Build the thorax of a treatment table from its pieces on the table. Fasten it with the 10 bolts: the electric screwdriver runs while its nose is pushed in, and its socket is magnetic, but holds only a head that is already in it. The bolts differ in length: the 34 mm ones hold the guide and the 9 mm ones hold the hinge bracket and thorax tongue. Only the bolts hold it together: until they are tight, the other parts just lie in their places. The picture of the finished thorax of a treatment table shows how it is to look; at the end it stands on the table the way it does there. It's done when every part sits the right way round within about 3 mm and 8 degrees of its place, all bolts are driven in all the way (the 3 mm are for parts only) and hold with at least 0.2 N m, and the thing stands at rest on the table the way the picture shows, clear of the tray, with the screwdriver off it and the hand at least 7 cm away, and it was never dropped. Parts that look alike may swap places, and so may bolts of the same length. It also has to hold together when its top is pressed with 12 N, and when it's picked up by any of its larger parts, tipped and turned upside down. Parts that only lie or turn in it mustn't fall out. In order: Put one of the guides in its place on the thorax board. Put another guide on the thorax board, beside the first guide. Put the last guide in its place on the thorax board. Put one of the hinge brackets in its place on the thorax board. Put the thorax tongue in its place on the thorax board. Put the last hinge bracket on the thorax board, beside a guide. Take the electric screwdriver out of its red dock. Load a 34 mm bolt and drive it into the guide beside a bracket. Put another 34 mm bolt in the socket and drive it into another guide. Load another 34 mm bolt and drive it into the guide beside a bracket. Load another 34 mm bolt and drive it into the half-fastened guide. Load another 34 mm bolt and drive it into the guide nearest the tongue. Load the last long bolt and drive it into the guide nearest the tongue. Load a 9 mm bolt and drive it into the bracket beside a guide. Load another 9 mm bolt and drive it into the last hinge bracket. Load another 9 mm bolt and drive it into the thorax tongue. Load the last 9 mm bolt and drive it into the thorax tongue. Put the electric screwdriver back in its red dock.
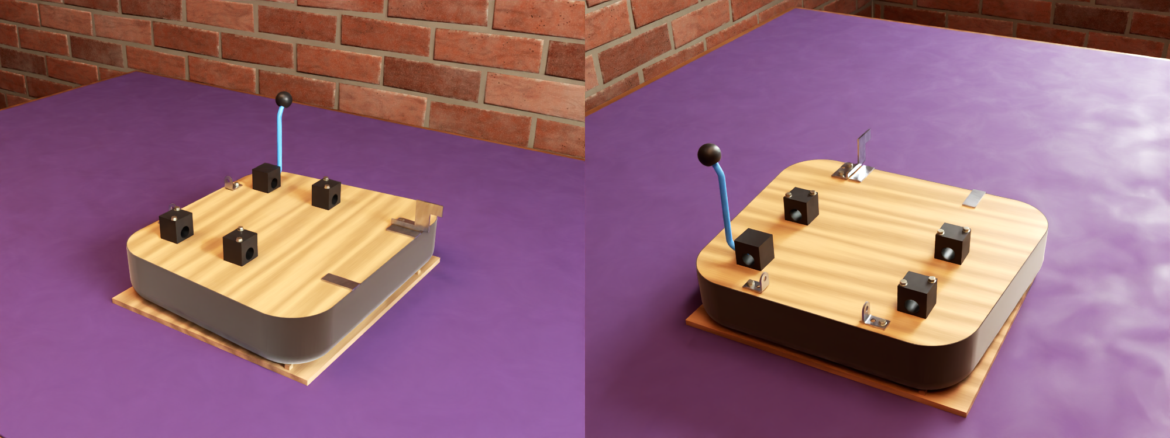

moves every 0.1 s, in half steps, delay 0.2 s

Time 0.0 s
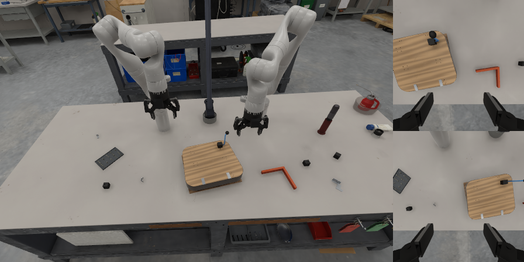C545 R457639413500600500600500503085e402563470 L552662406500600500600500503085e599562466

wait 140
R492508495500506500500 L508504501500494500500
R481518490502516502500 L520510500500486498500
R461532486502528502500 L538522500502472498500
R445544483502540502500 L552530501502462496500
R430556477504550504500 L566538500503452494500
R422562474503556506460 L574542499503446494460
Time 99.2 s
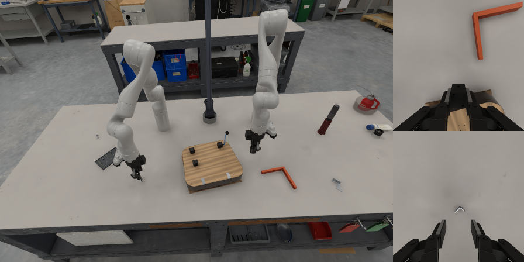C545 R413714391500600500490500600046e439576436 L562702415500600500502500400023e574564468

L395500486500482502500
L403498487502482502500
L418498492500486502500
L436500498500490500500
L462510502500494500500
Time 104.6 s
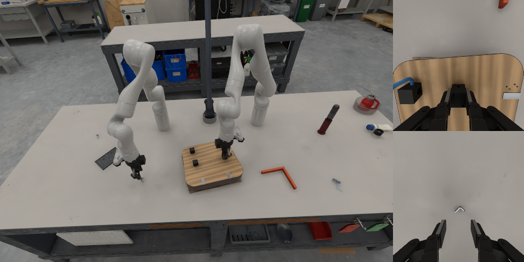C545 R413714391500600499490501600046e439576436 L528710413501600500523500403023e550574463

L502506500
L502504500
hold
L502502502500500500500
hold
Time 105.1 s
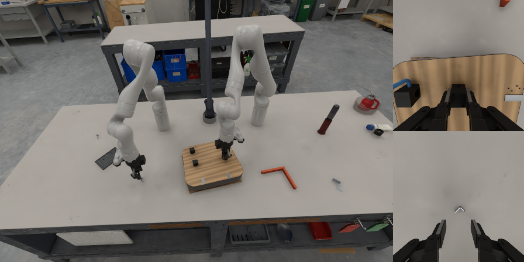C545 R413714391500600499490501600046e439576436 L528711413500600500523500403023e549574463

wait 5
L502500502500500500515
L502500502500500500508
hold
hold
hold
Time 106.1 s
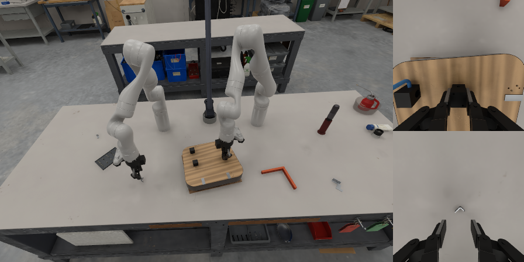C545 R413714391500600499490501600046e439576436 L528711413500600500522500403033e550574463

hold
hold
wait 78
R500500502500494500500 L498490500
R500502504500486500500 L498478500500500500514
R497504506498474502500 L506460497500500500500
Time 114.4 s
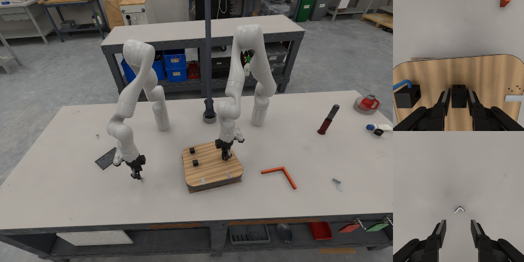C545 R413714391500600499490501599046e439576436 L528711413500600500523500403032e550574463

R499506508498462504500 L523448494
R501508508495452506500 L550456485
R499508510495444506469 L582484480
R497508512497442506500 L603506478
R499506512497442506500 L605508474500498500500
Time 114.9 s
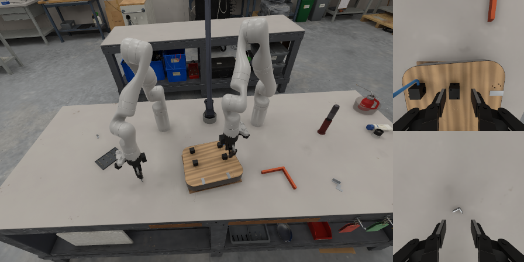C545 R413716393498600497458502591046e437574438 L535701411501600499522499403046e556570467

R499514510497452506500 L603508472
R499522506497464506500 L599508469500498500500
R498528504498478504500 L597510469
R498526502500490500500 L599514471500498500500
R498516502 L603514474
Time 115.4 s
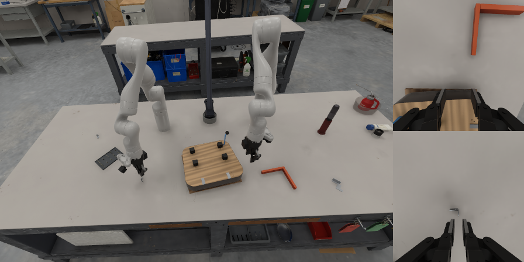C545 R413720395494600493424500565015e433573439 L562704404500600500523500403046e567568461

R500506500 L607512474
L605508472500498500500
L603506474
L601506476
L603506478500498498500
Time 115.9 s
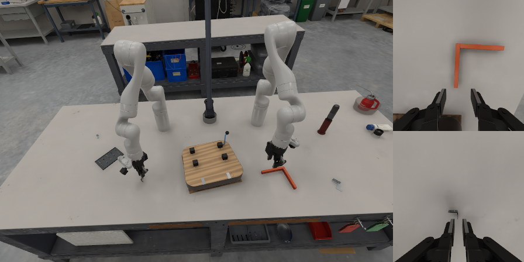C545 R412723395495600494422500563015e431575437 L587706398500600500525500403046e578570451

L603506474e555514471
L607508472
L609512472500498500500
L605512472
L605514472
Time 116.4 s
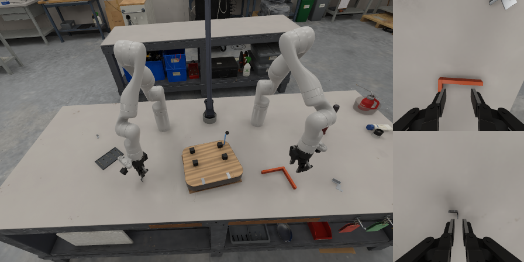C545 R412723395495600494422500563015e431575437 L617708390500600500526500403046e592574443

L603512470498498500500
L604510468
L603512472
L601512474500498500500
L599510475
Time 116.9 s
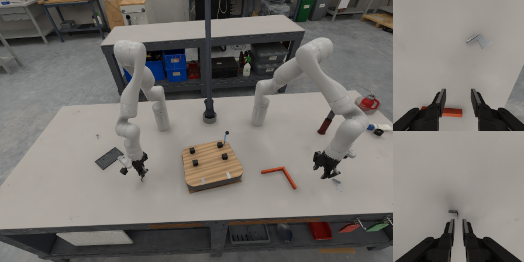C545 R412723395495600493422500563015e431575437 L642711383500600500527500404046e607582434

L587506476
L570506481
L548506485
L531504489
L515502493
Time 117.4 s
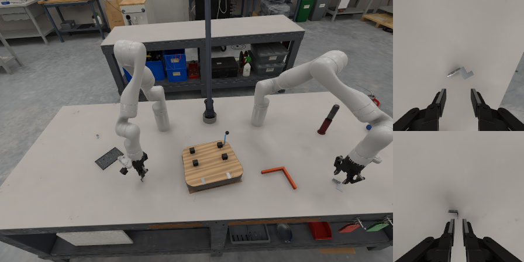C545 R412723395495600494422500563015e431575437 L667714377500600500528500404046e622592427

hold
hold
hold
L500500500
hold
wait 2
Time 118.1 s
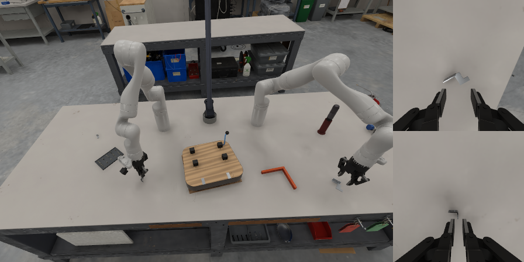C545 R412723395495600494422500563015e431575437 L670714376500600500528500404046e625594426

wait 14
R500502500
R500510498
R502518498
R502524498
R502524500
R500522500
R498518500
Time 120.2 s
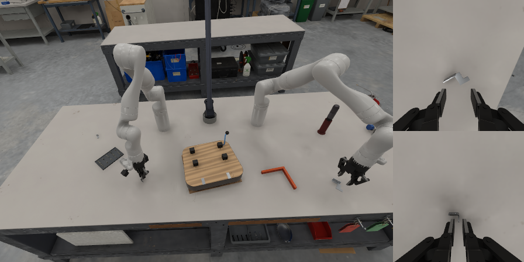C545 R413727395495600494422500563015e431577434 L670714376500600500528500404046e624594426

R498510500
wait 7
R500502500
hold
hold
R500500498498500500493
R500500498498500500493
R498500500500500500485
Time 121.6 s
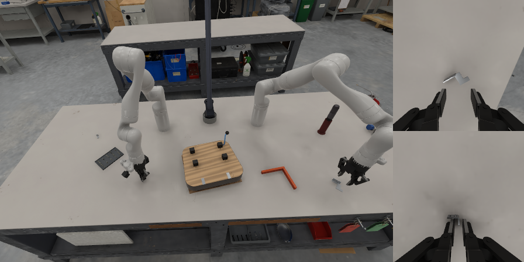C545 R413729395495600494422500563015e430579431 L670714376500600500528500404046e625594426

hold
R500502500
hold
hold
hold
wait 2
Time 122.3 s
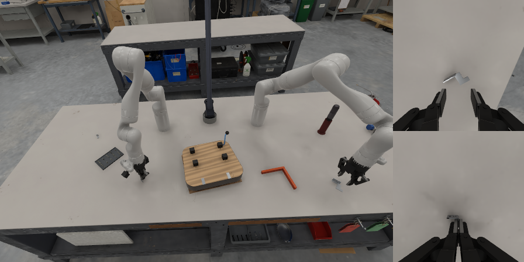C545 R412729395495600493422500563001e430579431 L670714376500600500528500404046e625594426

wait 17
R500496500
R500480500
R508464499
R528452501500496500500
R556450505502494500500
R582452508502490500500
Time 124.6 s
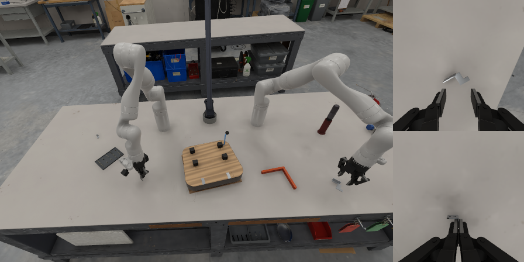C545 R414724395495600493422501563001e431576435 L670714376500600500528500404046e625594426

R597456514504490500500
R601458514504488500500
R599458512504488500500
R599462512504488498500
R601466512504488498500
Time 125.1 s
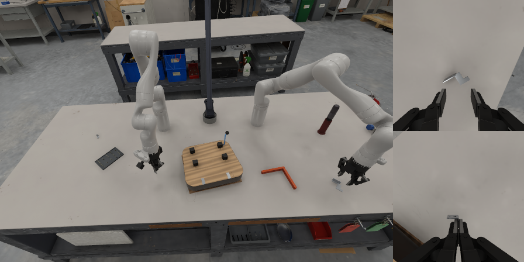C545 R434713397496600494417500556001e443570447 L670714376500600500528500404046e624594426

R603472514504488498500
R605476514502488498500
R607480516502488498500
R607482516504488496500
R607484512506488497500
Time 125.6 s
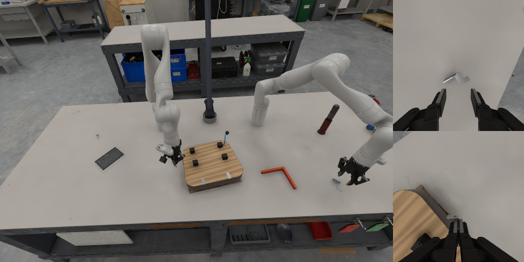C545 R461704400497600497412499547001e453567456 L670714376500600500528500404046e625594426

R607486510513488493500e540520486
R607492510527490489500
R596500509540490484500
R567508511550492481500e486564380
R541510508556496479500e452578357
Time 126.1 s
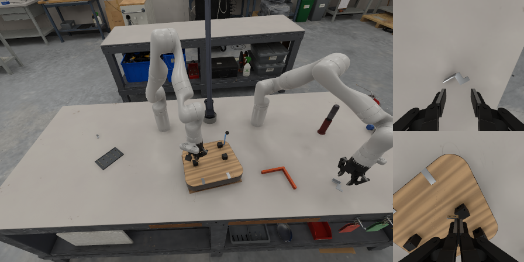C545 R492700404503599511407499537001e463571454 L670714376500600500528500404046e624594426

R525512507558500478500e434596349
R522512506561500476500e436612357
R518512506558500478500
R514512505552500479500
R512520505542500484500
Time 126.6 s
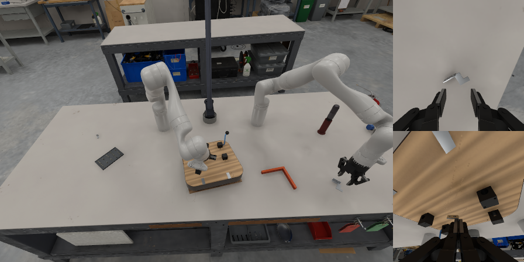C545 R502702407516584552405499532001e455592422 L670714376500600500528500404046e624594426

R508528503531500489500
R504528502517500494500
R502522502506502497500
R500512500
hold
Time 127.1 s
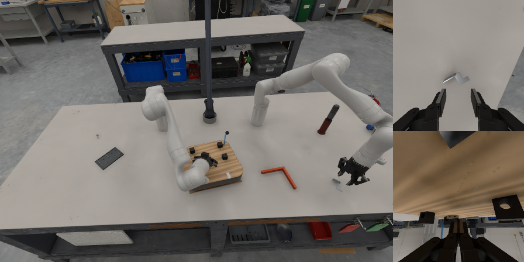C545 R505707408525560576405500531001e452617404 L670714376500600500528500404046e624594426

hold
hold
hold
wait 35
R500506500
R500512500
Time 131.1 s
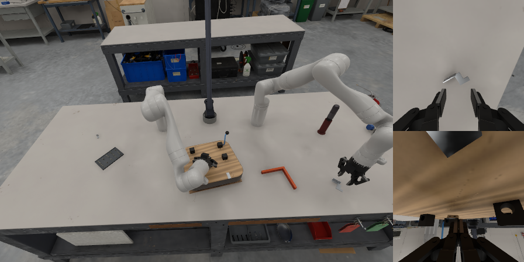C545 R505708408526560576405500532001e452617404 L670714376500600500528500404046e625594426

R500514502
R500510502
hold
R500504500
hold
hold
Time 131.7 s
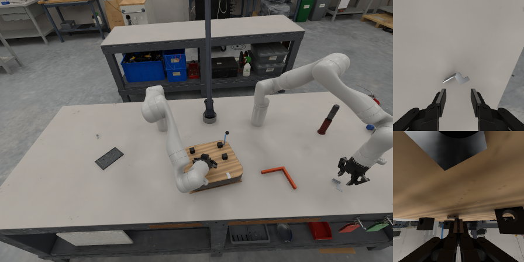C545 R505710408526560576405500532001e452618403 L670714376500600500528500404046e625594426

hold
hold
hold
hold
R500502500
R500502500500500500514
R500502500500500500509
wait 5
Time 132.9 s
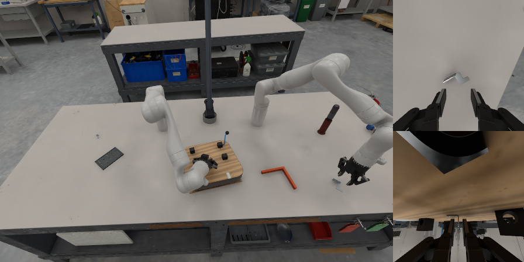C545 R505711408526560576405500532015e452619403 L670714376500600500528500404046e625594426

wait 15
R500498500
R500486496
R499472490496498498510
R497466488487490491500
R497472492475480484500
R498482498466470479500
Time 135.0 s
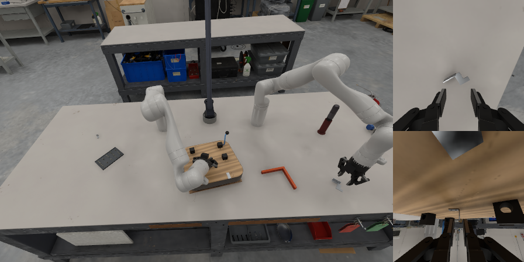C545 R505707407526561575405502531025e452617404 L670714376500600500528500404046e625594426

R500490500460464476500
R500494502460462478500
R502494502460460478500
R502496502460458480500
R502496502459456484500
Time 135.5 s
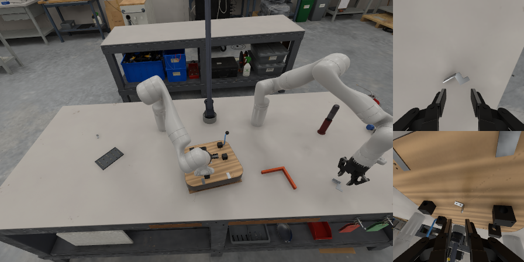C545 R504704406520576562403524502025e450602412 L670714376500600500528500404046e625594426

R502494500461454486500
R504494500463454488500
R500496500463454490500e496456544
R502494502465452493500
R502494502466450497500
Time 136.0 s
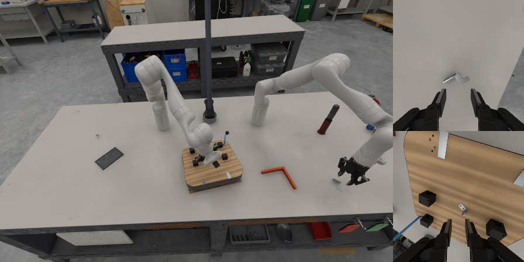C545 R505703407512593536419530449025e450588424 L670714376500600500528500404046e625594426

R502496500466450499500
R502496500468450501500
R502496500472454503500
R502506502478462504500
R500516502483474504500
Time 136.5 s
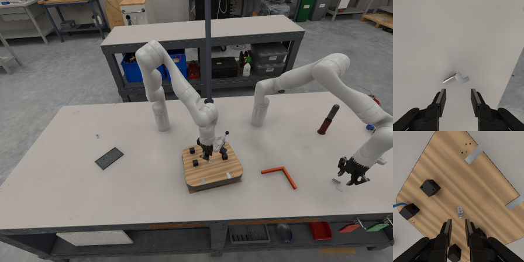C545 R505702407503599510453511412025e450578436 L670714376500600500528500404046e625594426

R498524502490486503500
R500520502
R498514500
hold
hold
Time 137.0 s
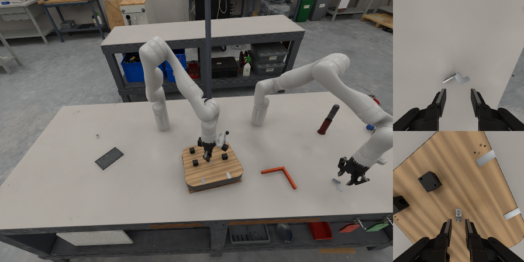C545 R505706407500600500468500405025e454576440 L670714376500600500528500404046e625594426

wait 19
R500504500
R500512502
R500520504
R500524502
R500524498
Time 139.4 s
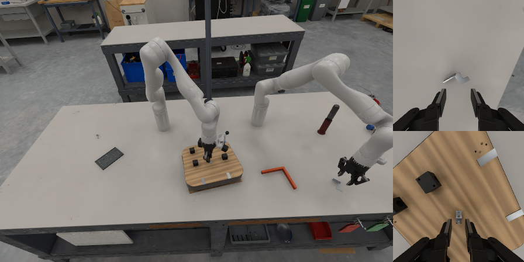C545 R506707407500600500468500405025e454577439 L670714376500600500528500404046e625594426

R500520500
R500514500
hold
hold
hold
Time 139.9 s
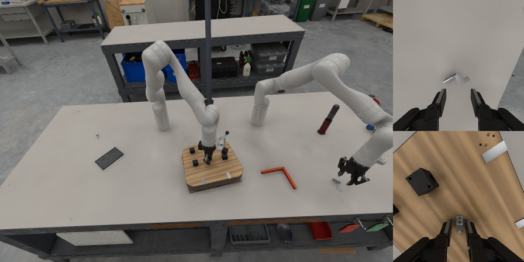C545 R506713407500600500468500405025e456579437 L670714376500600500528500404046e625594426

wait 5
R500500498
hold
hold
R500500500500500500490
R500500500500500500490
R500500500500500500490
R500488500500500500493
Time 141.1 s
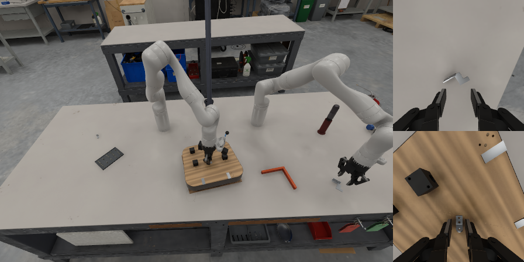C545 R506713407500600500468500405023e456579437 L670714376500600500528500404046e625594426

hold
R500504498
hold
R500508502
R500502502500500500490
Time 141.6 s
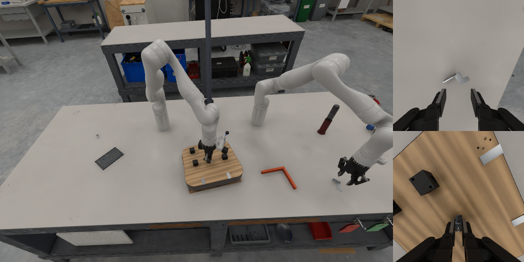C545 R506712407500600500468500405011e456579437 L670714376500600500528500404046e625594426

hold
hold
hold
hold
R500502500
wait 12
R500494500
R500482498
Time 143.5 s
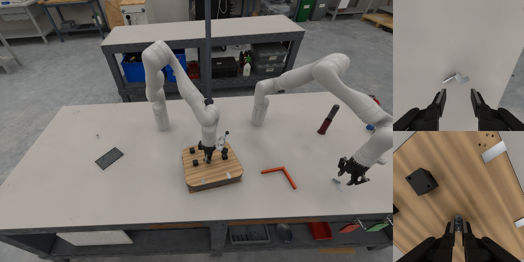C545 R505713407500600500468500405011e456579437 L670714376500600500528500404046e625594426

R502462502500496500500
R505444515500492500500
R508436537500482500500
R514438562500472500500
R518458582500464500500
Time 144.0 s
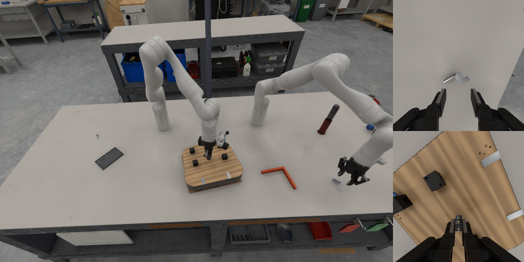C545 R506704409500600500472500404011e454576440 L670714376500600500528500404046e625594426

R523480593500458500500
R519504592502458502500
R520520584500460500500
R515532570500468500500
R511536553502476500500
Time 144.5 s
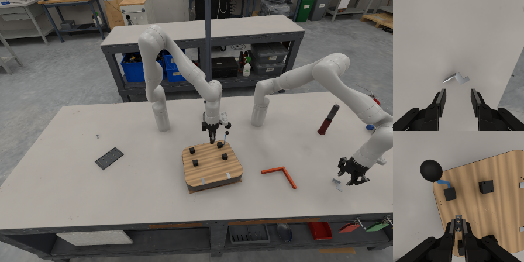C545 R511697431500600500506500400011e452569451 L670714376500600500528500404046e625594426

R505534535502486500500
R500526516
R500516504500498498500
hold
R500502500
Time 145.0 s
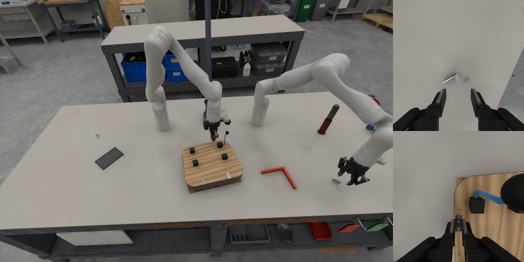C545 R513705441500600500522500402011e457571451 L670714376500600500528500404046e625594426

hold
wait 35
R500506500
R500516498
R500524500500498500500
R502522500
